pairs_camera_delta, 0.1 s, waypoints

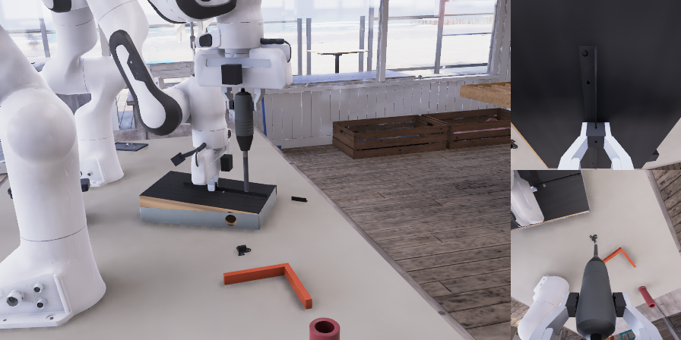R -24 -132 939, 3 95 31, 89 11 -43, 38. L -111 39 1232, 3 95 32, 24 -32 92, 0. Camera 486, -4 -95 -31

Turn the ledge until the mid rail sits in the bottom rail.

R: position x=+0 y=-1 z=+0 rotation rx=-0.1 ry=+0.1 rz=+0.1 grip=-38 | L: position x=+0 y=-4 z=-1 rotation rx=+0.3 ry=+0.2 rz=-0.1
